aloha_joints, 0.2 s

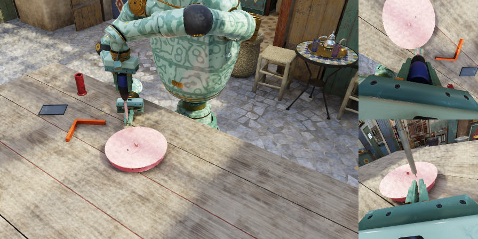R joints 24 44 -75 115 -53 -42 -71, 411 -66 63, 81 56 -19, 57 -82 0, 6. L joints 119 0 -110 92 135 -83 133, 419 -59 233, 1 0 -100, 40 -92 0, 37. Torso joints 308. Base. Camera 1137 678 836, -67 -45 -60, -57 82 1
[2.082, -0.003, -1.921, 1.612, 2.361, -1.456, 2.319, 0.33, 0.421, 0.769, -1.315, 2.010, -0.916, -0.739, -1.240, 0.05, 0.308, 0.000, 0.000, 0.000]

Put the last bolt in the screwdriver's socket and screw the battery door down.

[2.095, -0.002, -1.914, 1.607, 2.382, -1.471, 2.316, 0.00, 0.421, 0.769, -1.315, 2.010, -0.916, -0.739, -1.241, 0.07, 0.308, 0.000, 0.000, 0.000]
